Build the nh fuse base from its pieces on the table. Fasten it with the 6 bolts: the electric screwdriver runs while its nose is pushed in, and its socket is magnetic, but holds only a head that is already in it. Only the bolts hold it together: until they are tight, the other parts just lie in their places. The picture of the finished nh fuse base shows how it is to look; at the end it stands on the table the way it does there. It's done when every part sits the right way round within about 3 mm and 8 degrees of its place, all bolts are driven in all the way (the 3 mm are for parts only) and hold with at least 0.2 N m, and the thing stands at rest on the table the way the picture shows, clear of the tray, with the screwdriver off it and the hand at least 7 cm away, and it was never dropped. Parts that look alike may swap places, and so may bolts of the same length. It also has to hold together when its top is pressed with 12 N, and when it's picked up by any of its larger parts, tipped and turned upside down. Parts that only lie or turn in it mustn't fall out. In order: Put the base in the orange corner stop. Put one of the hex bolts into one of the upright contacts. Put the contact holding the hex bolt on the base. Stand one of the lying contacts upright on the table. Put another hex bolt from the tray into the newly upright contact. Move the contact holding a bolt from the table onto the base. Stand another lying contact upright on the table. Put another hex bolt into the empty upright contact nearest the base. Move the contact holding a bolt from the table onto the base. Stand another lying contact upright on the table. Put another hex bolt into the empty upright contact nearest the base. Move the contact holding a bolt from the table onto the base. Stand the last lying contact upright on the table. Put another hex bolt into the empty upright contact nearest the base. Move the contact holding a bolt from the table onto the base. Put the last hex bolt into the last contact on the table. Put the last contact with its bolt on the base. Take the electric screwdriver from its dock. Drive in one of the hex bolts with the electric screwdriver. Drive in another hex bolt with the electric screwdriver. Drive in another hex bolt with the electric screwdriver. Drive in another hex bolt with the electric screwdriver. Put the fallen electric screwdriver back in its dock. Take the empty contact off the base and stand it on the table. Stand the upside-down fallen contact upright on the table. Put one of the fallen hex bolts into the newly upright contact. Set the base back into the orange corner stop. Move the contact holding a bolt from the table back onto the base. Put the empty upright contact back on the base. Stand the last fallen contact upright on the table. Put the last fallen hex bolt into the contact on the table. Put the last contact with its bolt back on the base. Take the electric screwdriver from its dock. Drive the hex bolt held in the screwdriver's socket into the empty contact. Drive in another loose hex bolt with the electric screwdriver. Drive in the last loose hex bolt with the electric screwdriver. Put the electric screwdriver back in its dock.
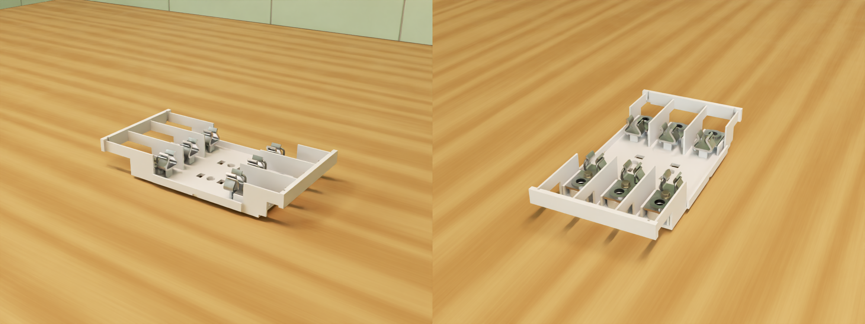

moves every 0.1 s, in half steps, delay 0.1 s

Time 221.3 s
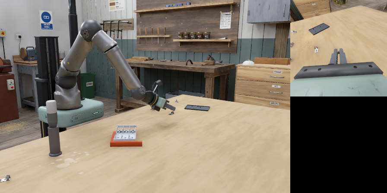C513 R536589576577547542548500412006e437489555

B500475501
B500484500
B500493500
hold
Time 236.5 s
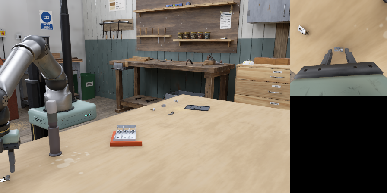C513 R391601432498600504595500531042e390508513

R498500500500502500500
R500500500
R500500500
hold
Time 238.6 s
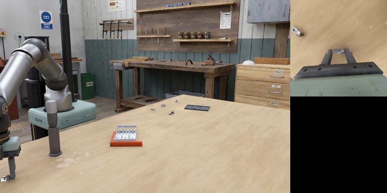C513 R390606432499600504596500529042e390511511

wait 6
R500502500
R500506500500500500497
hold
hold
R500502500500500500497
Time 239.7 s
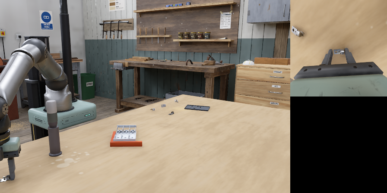C513 R390607432499600504596500529040e390511511

hold
R500502500500500500497
hold
R500502500500500500497
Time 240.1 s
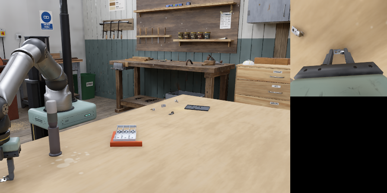C513 R390607432499600504596500529033e390511511

hold
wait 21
R500488502
R500462502
R508436504500498500500
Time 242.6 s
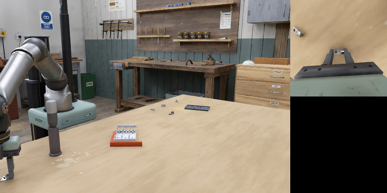C513 R390605432499600504596500529034e390510512

R520422505502496500500
R544434508502490500500
R577466512500482500500
R597492516500478500500
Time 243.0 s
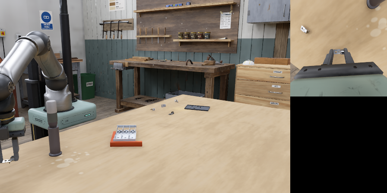C513 R398590434499600504594500535034e392503516

R601500517500476500500
R599504517500476500500
R599506515500476500500
R595504514500476500500
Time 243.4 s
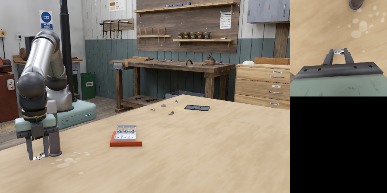C513 R420591438498600504586500552034e401502518

R593498512500478500500
R593496518500478500500
R593500526500476500500
R592500534500474500500
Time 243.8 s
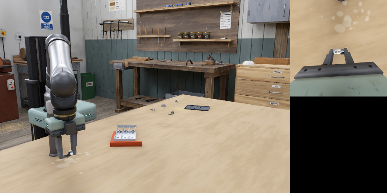C513 R441590442497600504575500566034e411505520

R588502542500474500500
R584504552500474500500
R581504560500472500500
R575504567500472500500
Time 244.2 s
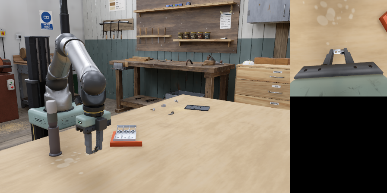C513 R461591452496600503560500580034e419505524

R567504573500470498500
R556504580500470500500
R542504584500470500500
R534502589500470500500
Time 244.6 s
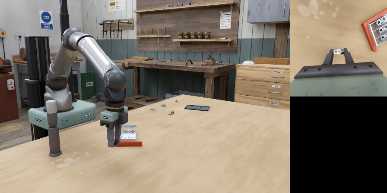C513 R475592469495600502540500592034e425499532

R528500589500472500500
R528502593502474500500
R526504595502474500500
R526504595500474500500
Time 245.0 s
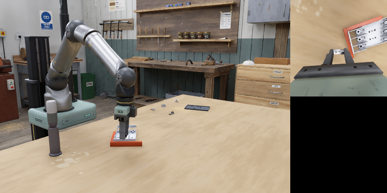C513 R481593490495600501519500598034e426490541

R524500595500474500500
R520504581500476500500
R515514557500482500500
R509522532502490500500
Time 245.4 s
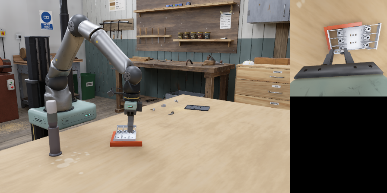C513 R486594509496600499500501600034e427484550

R503522514
R500518504
R500512500
R500508500
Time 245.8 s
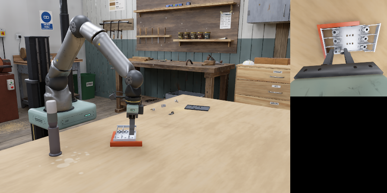C513 R486598512496600500497500600034e429485551

hold
hold
R498500500
hold
hold
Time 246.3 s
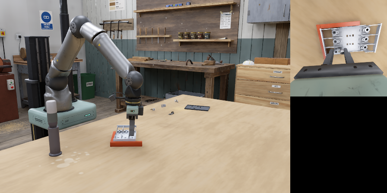C513 R486599512496600500497500600034e429485551

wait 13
R502506500498500500500
R502516500496500500500
R500520500
R500512498
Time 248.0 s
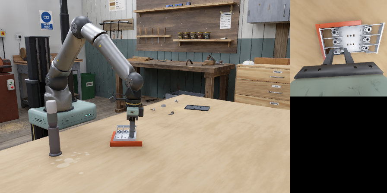C513 R486602512495600498497501600034e430486551

hold
hold
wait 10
B500498502
B500496504
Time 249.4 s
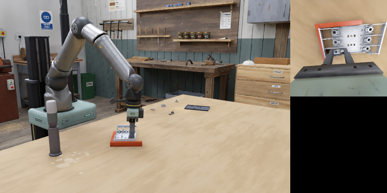C513 R487602512496600498497501600034e430487550

hold
hold
hold
hold
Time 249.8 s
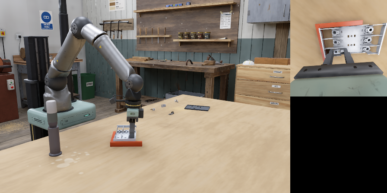C513 R487602512495600498496501600034e430487550

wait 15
R500502500
R500508500
R500512500e500512500
R500508500
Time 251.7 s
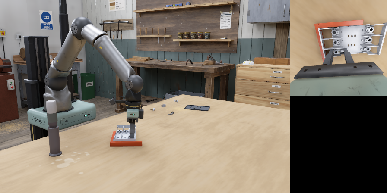C513 R487603512496600498496501600034e430487550

hold
hold
hold
hold
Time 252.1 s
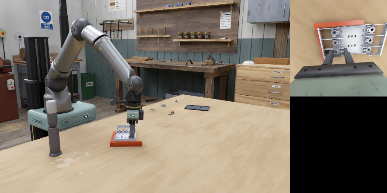C513 R487604512495600498496501600034e430488550

hold
hold
hold
hold
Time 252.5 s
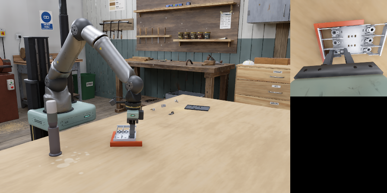C513 R487604512495600498496501600034e430488550

hold
hold
hold
hold
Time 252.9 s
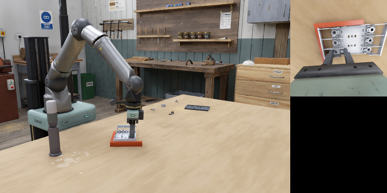C513 R487604512496600498496501600034e430488550

hold
hold
hold
R500500500500500500505
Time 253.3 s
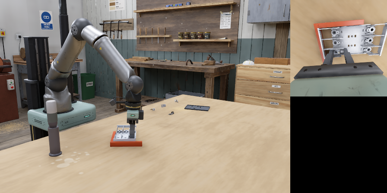C513 R487604512495600498496501600034e430488550

hold
hold
hold
hold
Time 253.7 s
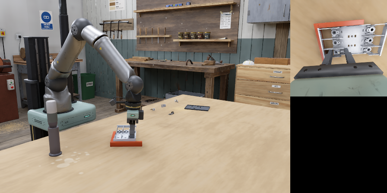C513 R487604512495600498496501600039e430488550

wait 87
R500488500
R498466500
R503448512500496502507
R510446538500486506500
R519460561498476508500
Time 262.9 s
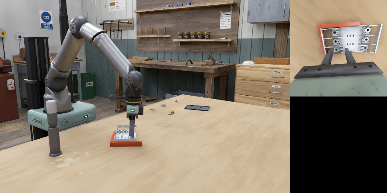C513 R487597513495600498495501600046e428485552

R521484575498468510500
R524500583499466512500
R524502589497466514500
R524502591497464512500
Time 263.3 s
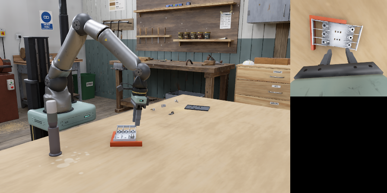C513 R491592529488599495473501596046e430482560

R526504587497464512500
R528502583495466512500
R528500583494466510500
R524500583492466510500
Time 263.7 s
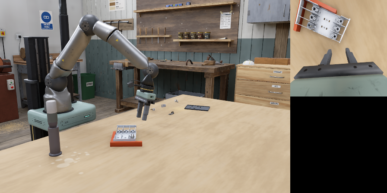C513 R497593548481597487448501585046e436483569

R522502585492466510500
R522502589492466508500
R524500585492466508500
R526500583490466508500
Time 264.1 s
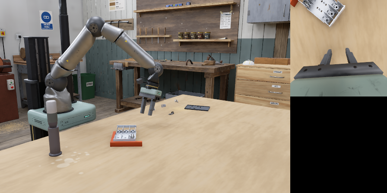C513 R502593570479594475425500566046e443485581

R530502583490466506500
R530500585490464506500
R528498585488464507500
R526498585488466505500
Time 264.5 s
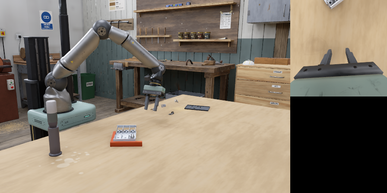C513 R508593586481591464411500546046e447488589

R522502585488466505500
R522504583488466505500
R524504585488466503500
R526504585488464501500
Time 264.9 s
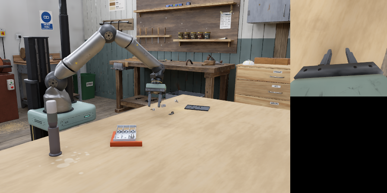C513 R513593605489587452402499521046e451493601

R524506585488464501500
R524506587488464501500
R524502589488464499500
R526500591488464497500
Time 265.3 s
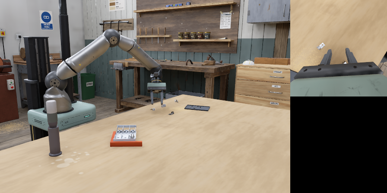C513 R519594625503582443400499493046e454498614

R526500591488464497500
R524500589488464497500
R522500587488466497500
R520504577490470494500
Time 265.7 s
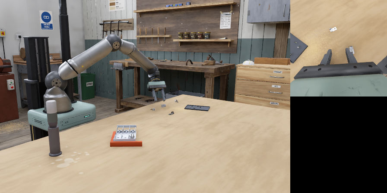C513 R524594645521576439406499466046e454505628

R517512559492476494500
R512516538494482496500
R507518518
R502516504
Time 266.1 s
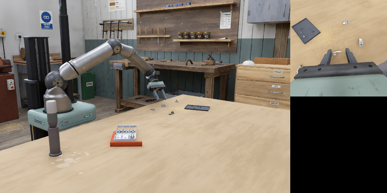C513 R528596658535571439414499449046e453511637

R502512498
R500506498
R500504500
hold
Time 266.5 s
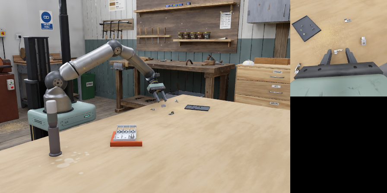C513 R528599659536571439414499448046e454512637

hold
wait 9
R500506498
R502520498
R504526496
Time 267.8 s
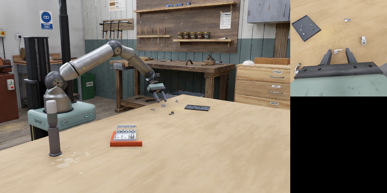C513 R528600659536571439414499448046e454513638

R504520498
R502510498
R502508498
R502506498
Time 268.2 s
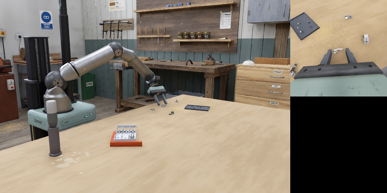C513 R529604658536571439414499448046e455515638

R502504500
R500504500
hold
R500500498
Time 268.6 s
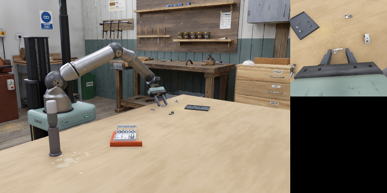C513 R529605658536571439414499448046e455516638

hold
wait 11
R500500500500500500497
hold
R500500500500500500497
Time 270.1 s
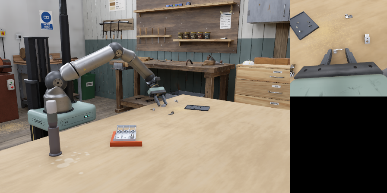C513 R529605658536571439414499448043e455516638

hold
R500500500500500500497
hold
R500500500500500500497
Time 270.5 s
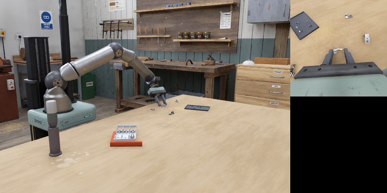C513 R529605658536571439414499448037e455516638

hold
R500500500500500500497
hold
R500500500500500500497
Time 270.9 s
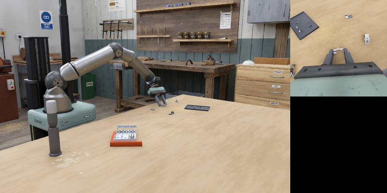C513 R529605658536571439414499448034e455516638

hold
R500500500500500500497
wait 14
R500488500
R500466498
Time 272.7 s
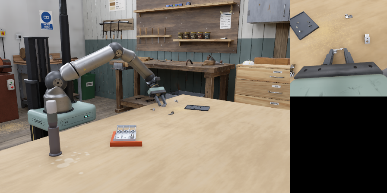C513 R529605658536571439414499448033e455516638

R498442490502500502500e493464474
R493426482506500504500
R490438466516502509500
R488468449533506521500
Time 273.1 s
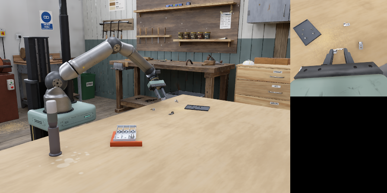C513 R527590654533576444414499448033e452504629

R489496430543506526497
R489508426545506524500
R487512429545506524500
R485512429543506524497
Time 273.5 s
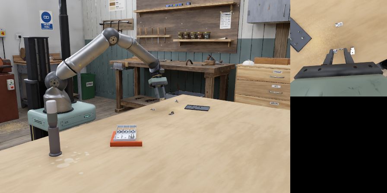C513 R525590640517593467412499452033e453496612

R483514431543506522500
R483518435545506522500
R485518433545506522500
R485516431545506522500
